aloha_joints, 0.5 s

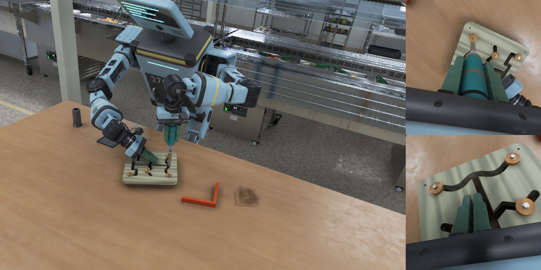R joints 95 -1 -81 56 -63 57 -73, 508 180 54, -28 77 -57, 94 34 0, 3. L joints 125 46 -85 92 93 -99 86, 554 276 217, 1 1 -100, 64 -77 0, 30. Torso joints 378. Base. Camera 1470 762 838, -81 -32 -50, -42 90 11
[2.176, 0.806, -1.485, 1.600, 1.626, -1.721, 1.496, 0.27, 1.654, -0.014, -1.406, 0.971, -1.101, 1.002, -1.276, 0.03, 0.378, 0.000, 0.000, 0.000]

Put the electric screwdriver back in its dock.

[2.274, 0.782, -1.490, 1.549, 1.689, -1.790, 1.481, 0.01, 1.666, 0.001, -1.413, 0.993, -1.102, 1.003, -1.257, 0.06, 0.378, 0.000, 0.000, 0.000]
